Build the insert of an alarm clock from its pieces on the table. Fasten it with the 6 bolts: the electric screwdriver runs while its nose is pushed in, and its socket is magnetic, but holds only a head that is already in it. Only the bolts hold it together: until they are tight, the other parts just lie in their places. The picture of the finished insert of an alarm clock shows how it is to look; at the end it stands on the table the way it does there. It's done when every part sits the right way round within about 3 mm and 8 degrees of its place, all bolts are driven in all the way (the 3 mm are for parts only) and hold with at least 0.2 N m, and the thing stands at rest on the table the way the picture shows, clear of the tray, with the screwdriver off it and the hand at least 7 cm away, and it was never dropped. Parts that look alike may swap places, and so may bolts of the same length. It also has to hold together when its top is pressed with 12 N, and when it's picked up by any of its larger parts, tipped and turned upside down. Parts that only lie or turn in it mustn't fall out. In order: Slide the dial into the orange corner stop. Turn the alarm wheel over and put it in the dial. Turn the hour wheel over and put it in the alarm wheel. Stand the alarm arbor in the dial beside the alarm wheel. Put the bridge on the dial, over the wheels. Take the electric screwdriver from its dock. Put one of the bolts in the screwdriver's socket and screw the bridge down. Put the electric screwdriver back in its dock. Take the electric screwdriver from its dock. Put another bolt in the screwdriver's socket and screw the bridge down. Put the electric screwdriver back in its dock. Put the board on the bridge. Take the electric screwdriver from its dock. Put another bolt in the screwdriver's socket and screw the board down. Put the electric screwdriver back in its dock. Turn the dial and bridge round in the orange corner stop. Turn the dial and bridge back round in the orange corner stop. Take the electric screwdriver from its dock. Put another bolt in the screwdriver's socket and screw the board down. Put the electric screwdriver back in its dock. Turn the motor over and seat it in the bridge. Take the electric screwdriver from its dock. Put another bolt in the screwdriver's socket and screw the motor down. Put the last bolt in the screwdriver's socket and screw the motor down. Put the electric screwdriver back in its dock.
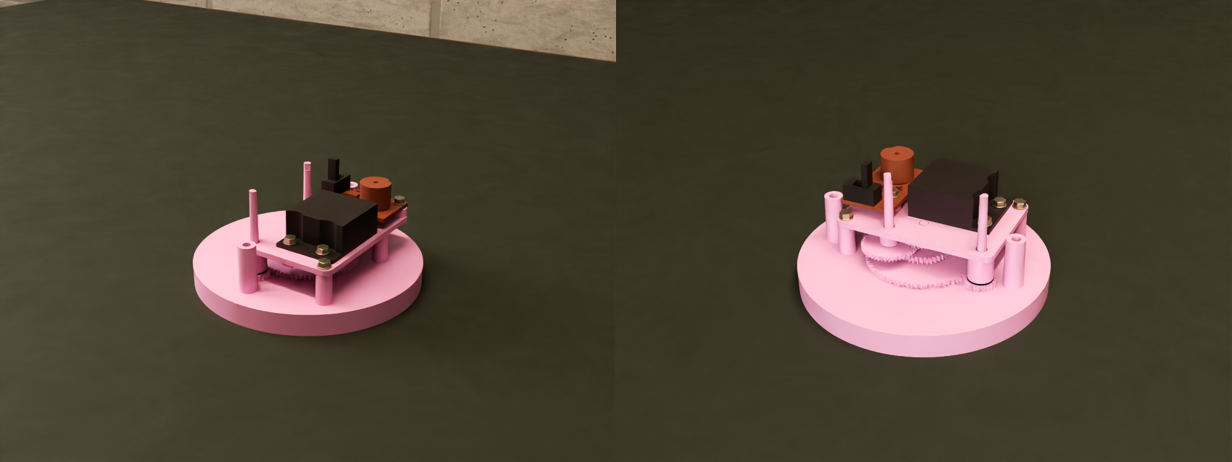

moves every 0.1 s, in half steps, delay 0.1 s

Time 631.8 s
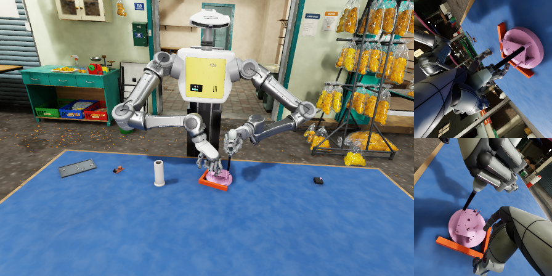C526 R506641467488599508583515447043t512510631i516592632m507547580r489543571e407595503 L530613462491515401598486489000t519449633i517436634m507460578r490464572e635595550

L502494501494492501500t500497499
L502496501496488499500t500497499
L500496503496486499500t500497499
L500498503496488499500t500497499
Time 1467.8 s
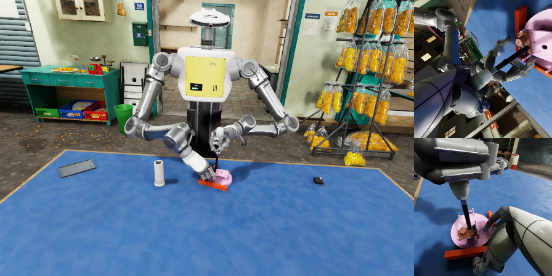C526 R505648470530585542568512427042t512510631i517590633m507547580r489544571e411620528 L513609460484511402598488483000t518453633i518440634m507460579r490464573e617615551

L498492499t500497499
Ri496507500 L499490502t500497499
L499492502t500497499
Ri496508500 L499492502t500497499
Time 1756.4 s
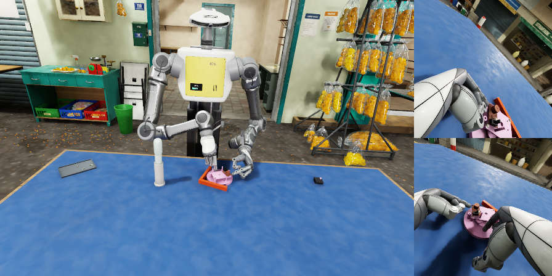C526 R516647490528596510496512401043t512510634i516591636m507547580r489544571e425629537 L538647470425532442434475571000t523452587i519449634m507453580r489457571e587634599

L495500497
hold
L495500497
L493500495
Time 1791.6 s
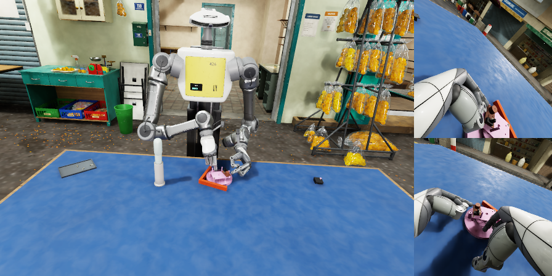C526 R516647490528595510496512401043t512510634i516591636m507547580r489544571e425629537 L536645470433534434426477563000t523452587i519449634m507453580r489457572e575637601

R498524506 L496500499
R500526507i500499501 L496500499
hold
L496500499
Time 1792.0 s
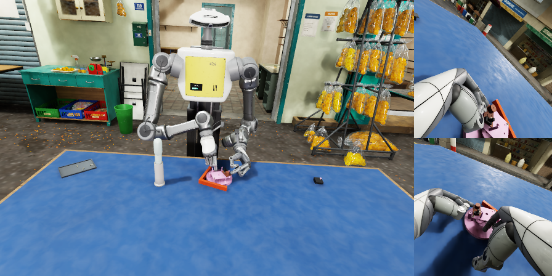C526 R516648490528596509496511401043t512510634i516591635m507547580r489544571e425629537 L536645469433535434426477563000t523452587i519448634m507453580r489457572e574637600

Ri500500501 L495502497
L494502498
L492504497
L491504496e499502494
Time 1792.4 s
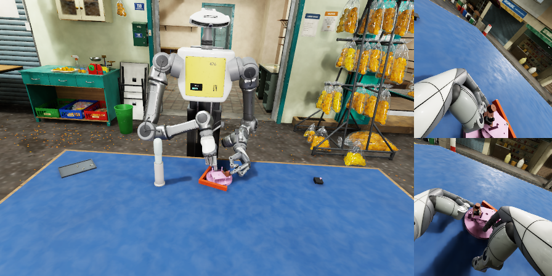C526 R516648490528596509496510401043t512510634i516591635m507547580r489544571e425629537 L536645470433534434426477563000t523452587i518448635m507453580r489457572e574637600

L489506495e507500490
hold
hold
hold
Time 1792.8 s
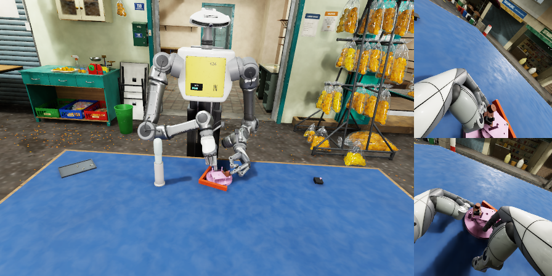C526 R516648490528596509496510401043t512510634i516592635m507547580r489544571e425629537 L536645470433534434426477563000t523452587i519448635m507453580r489457572e575637600

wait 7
Li500501499
hold
Li501503499
Li500503500
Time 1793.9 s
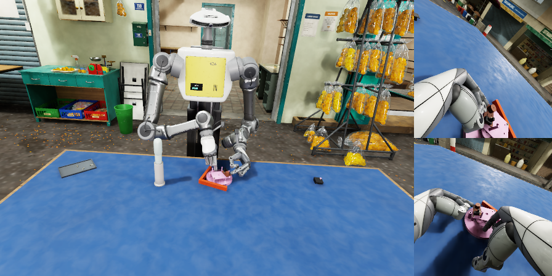C526 R516648490528596509496510401043t512510634i516592635m507547580r489544571e425629537 L536645469433534434426477563000t523452587i518448634m507453580r489457572e575637600

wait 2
Li500501499
hold
Li500499500
Li500501500
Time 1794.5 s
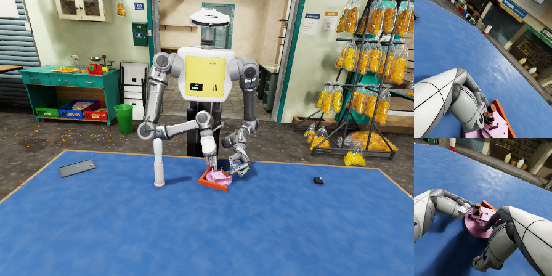C526 R516648490528596509496510401043t512510634i516592635m507547580r489544571e425629537 L535645469433534434426477563000t522452587i519449634m507453580r489457572e575637600

hold
Li500501500
Li500500499
hold
Li500499500
hold
hold
hold
Ri501500501 Li499498501
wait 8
Ri500499501 Li500499500
Li499500500
Li500499500
R499526504
Ri500499500
Li499497501
Li499497501
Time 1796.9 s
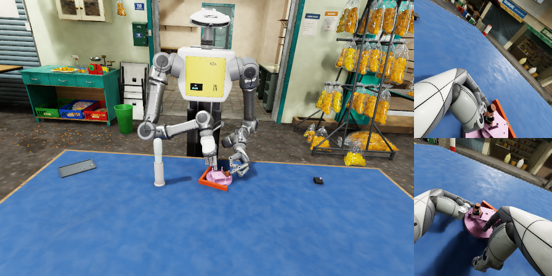C526 R516648490528596509496510401043t512510634i516592636m507547580r489544571e425629537 L535645469433534434426477563000t522452587i519449634m507453580r489457572e575637600

hold
Li499498501
hold
Li500499500
hold
Li500501500
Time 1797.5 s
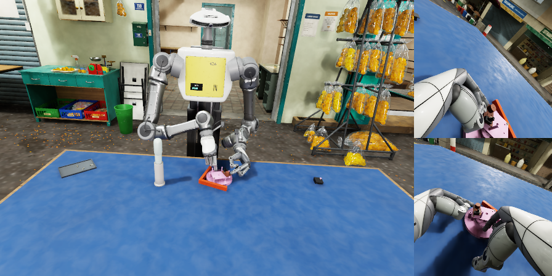C526 R516648490528596509496510401043t512510634i516592635m507547580r489544571e425629537 L536645470433534434426477563000t523452587i518447635m507453580r489457572e575637600

hold
Li500502499
Li499500500
Li500501500
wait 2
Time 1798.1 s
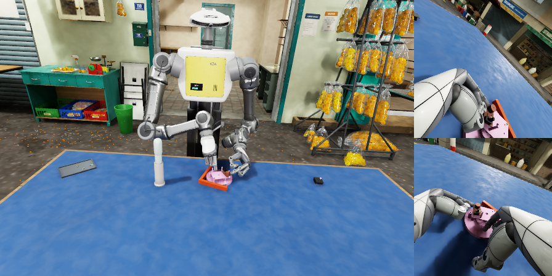C526 R516648490528596509496510401043t512510634i516592635m507547580r489544571e425629537 L536645470433534434426477563000t523452587i519448635m507453580r489457572e575637600

hold
hold
hold
hold
Ri499499501
hold
hold
hold
hold
Ri500499501
hold
hold
hold
Ri500499500
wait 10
Ri500498501
hold
hold
hold
L487506494
L487508494
L486508492
L484508491e495504489
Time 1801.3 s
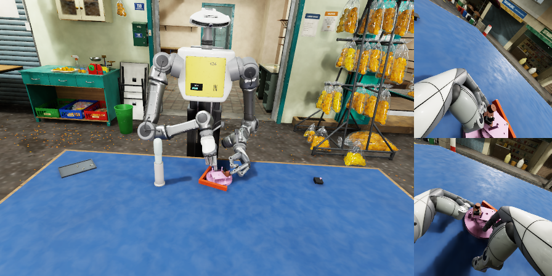C526 R516648490528596509496510401043t512510634i516592635m507547580r489544571e425629537 L535645469433534434426477563000t523452587i519448635m507453580r489457572e575637600

L481508492
L481510492i500501499
L480510491
Li500503499
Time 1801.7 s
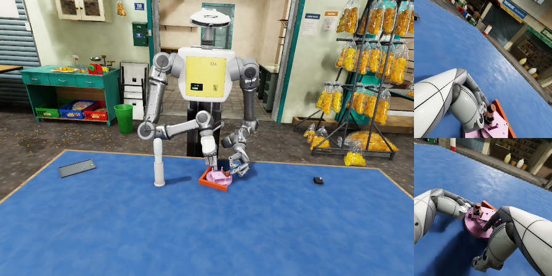C526 R516648490528596509496510401043t512510634i516592636m507547580r489544571e425629537 L535645469434534433425477563000t523452587i518448635m507453580r489457572e575637599

L480510491i499498501
Li500499500
Li500503498
hold
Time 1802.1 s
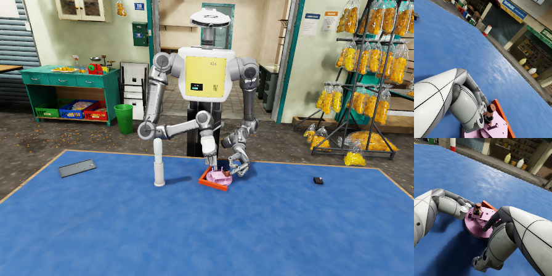C526 R516648490528596509496510401043t512510634i516592636m507547580r489544571e425629537 L535645469434534433425477563000t523452587i518447635m507453580r489457572e574637599

Li499500500
Li501506498
Li501507498
Li501508497
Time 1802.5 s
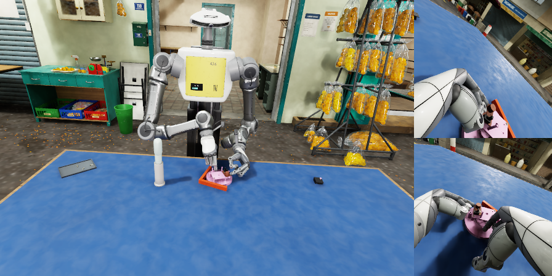C526 R516648490528596509496510401043t512510634i516592636m507547580r489544571e424629537 L535646469434534433425477563000t523452587i518446635m507453580r489457572e574637599

Li501509497
Ri501497500 Li502509496
Li501508497
Ri500498500 Li501507497
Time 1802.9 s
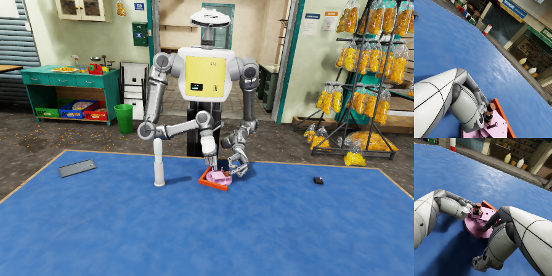C526 R516648490528596509496510401043t512510634i517591635m507547580r489544571e424629537 L534646468434534434426477563000t523452587i519450634m507453580r489457572e574638599

hold
Li501508497
hold
Li501506497
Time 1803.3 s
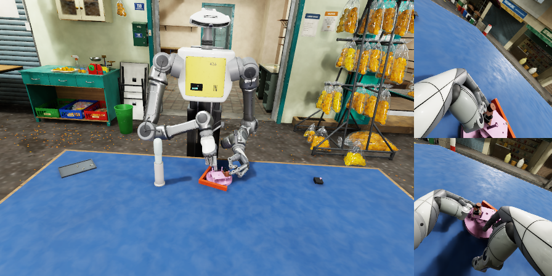C526 R516648490528596509496511401043t512510634i517591635m507547580r489544571e425629537 L534646468433534434426477563000t523452587i519450634m507453580r489457572e574638599

hold
Li501503498
Ri499498502 Li501505498
hold
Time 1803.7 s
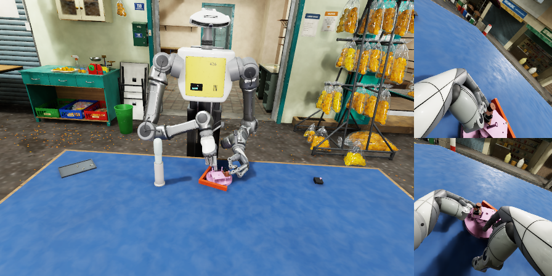C526 R516648490528596509496511401043t512510634i517591635m507547580r489544571e425629537 L534646468433534434426477563000t523452587i519452633m507453580r489457572e574638599

Ri499499501
hold
Li500504498
hold
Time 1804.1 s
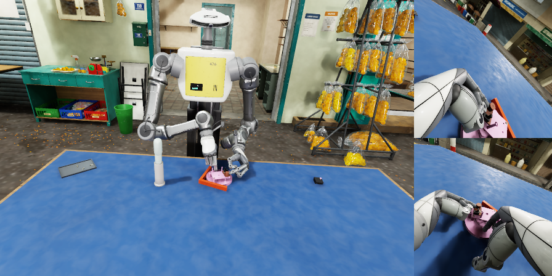C526 R516648490528596509496510401043t512510634i516591636m507547580r489544571e425629537 L534646468433534434426477563000t523452587i520453633m507453580r489457572e574638599

Li500502499
Li500501500
hold
Ri500500501
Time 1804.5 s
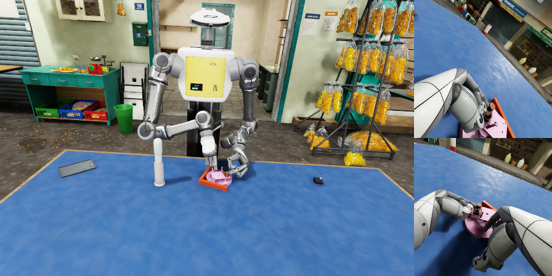C526 R516648490528596509496510401043t512510634i516591636m507547580r489544571e425629537 L534646468433534434426477563000t523452587i519453633m507453580r489457572e574638598

Li500499500
hold
Ri499500500
hold
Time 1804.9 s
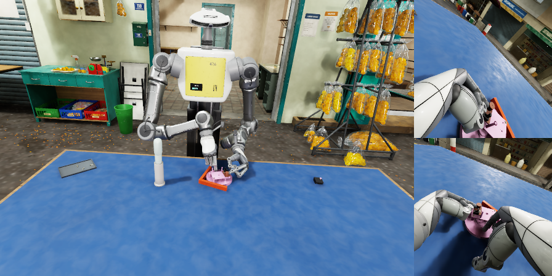C526 R516648490528596509496510401043t512510634i517591636m507547580r489544571e424629537 L533646468433534434426477563000t522453587i520453633m507453580r489457572e574638598

hold
Li499498501
Ri499500500 Li499497501
Li499497501
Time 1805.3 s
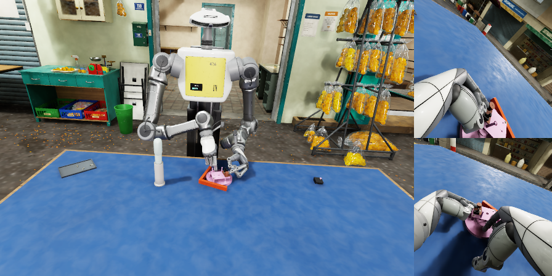C526 R516648490528596509496511401043t512510634i516591635m507547580r489544571e425629537 L533646468433534434426477563000t522453587i520453633m507453580r489457572e574638598

Li499496501
Li499495502
Li499494502
Ri499500501
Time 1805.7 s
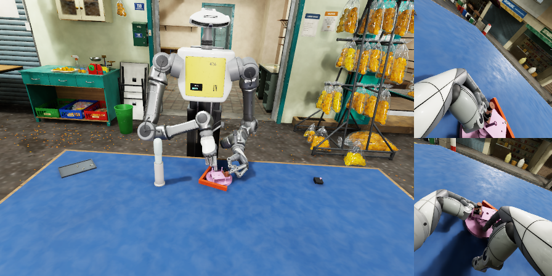C526 R516648490528596509496511401043t512510634i516592635m507547580r489544571e425629537 L533646468433534434426477563000t522452587i519453633m507453580r489457572e574638598

Li498494502
hold
Li498493502
Li498492502
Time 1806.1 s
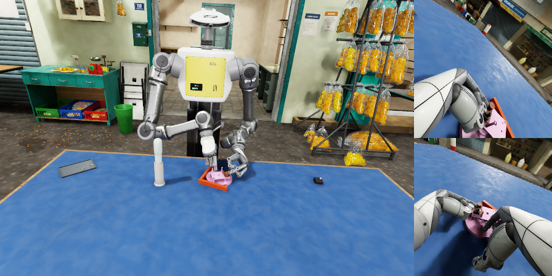C526 R516648490528596509496511401043t512510634i516592635m507547580r489544571e425629537 L533646468433534434426477563000t523452587i519451634m507453580r489457572e574638598

hold
hold
hold
hold
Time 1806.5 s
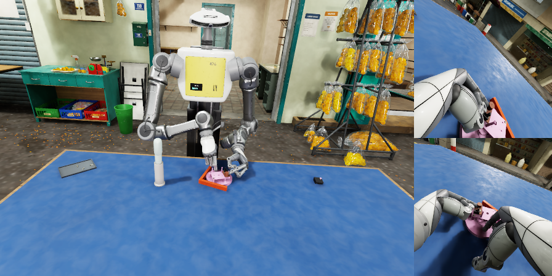C526 R516648490528596509496511401043t512510634i516592635m507547580r489544571e425629537 L533646468433534434426477563000t523452587i519451634m507453580r489457572e574638598

Li498491503
hold
hold
hold
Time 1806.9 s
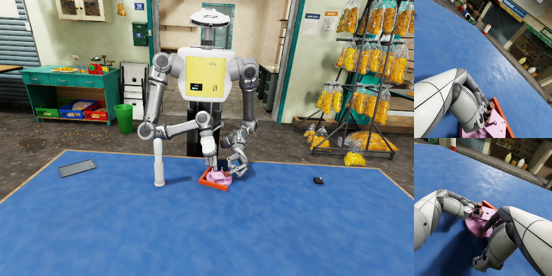C526 R516648490528596509496511401043t512510634i516592635m507547580r489544571e425629537 L533646468433534434426477563000t523452587i519450634m507453580r489457572e574638598

Li498491502
hold
Li498493502
Li498492502
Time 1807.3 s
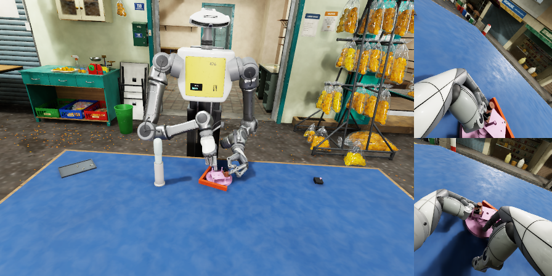C526 R516648490528596509496511401043t512510634i516592635m507547580r489544571e425629537 L533646468433534434426477563000t523452587i519449634m507453580r489457572e574638598

hold
hold
Li498491502
Li498492502
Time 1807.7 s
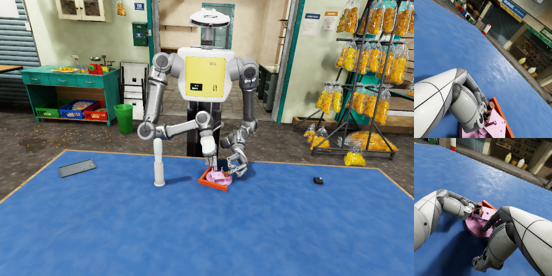C526 R516648490528596509496511401043t512510634i516592635m507547580r489544571e425629537 L533646468433534434426477563000t523452587i519449634m507453580r489457572e574638598

hold
Li498491503
Ri500499501
hold
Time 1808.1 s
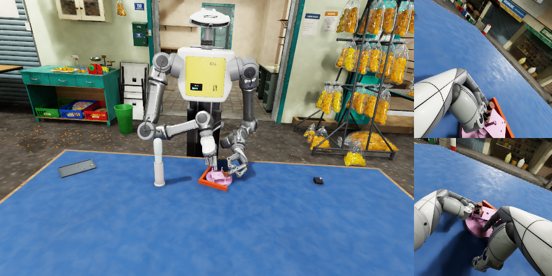C526 R516648490528596509496511401043t512510634i516592635m507547580r489544571e425629537 L533646468433534434426477563000t523452587i519449634m507453580r489457572e574638598

hold
Li498490503
hold
Li498492502
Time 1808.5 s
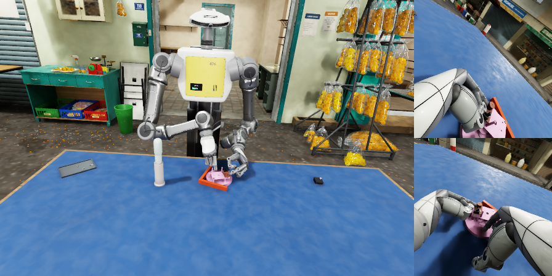C526 R516648490528596509496511401043t512510634i516591636m507547580r489544571e425629537 L533646468433534434426477563000t523452587i518447635m507453580r489457572e574638598

Li499495501
hold
Ri499500500
Li499493502
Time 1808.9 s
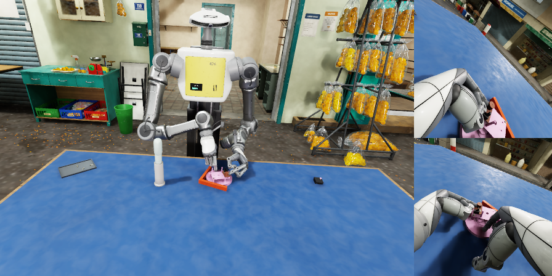C526 R516648490528596509496511401043t512510634i516591636m507547580r489544571e425629537 L533646468433534434426477563000t523452587i519449634m507453580r489457572e574638598

hold
Ri499500500
Li499494502
hold
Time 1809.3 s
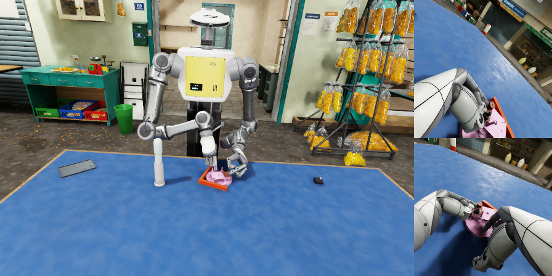C526 R516648490528596509496511401043t512510634i516591635m507547580r489544571e425629537 L533646468433534434426477563000t523452587i519448634m507453580r489457572e574638598

hold
Li498494502
Li498495501
Li498494502
